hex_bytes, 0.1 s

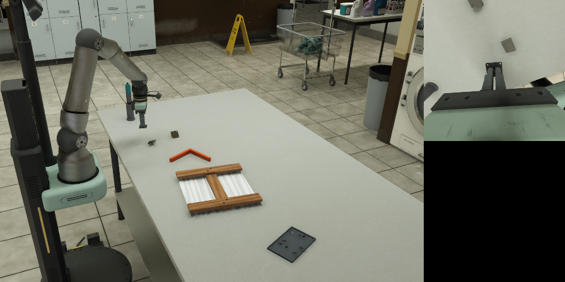R -333 825 1810, 0 100 0, 6 0 -100, 5. Base. Camera 919, 0 45 89, 100 0 0

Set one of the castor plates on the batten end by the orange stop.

8839087F07FD7FB8E4FFF800800800
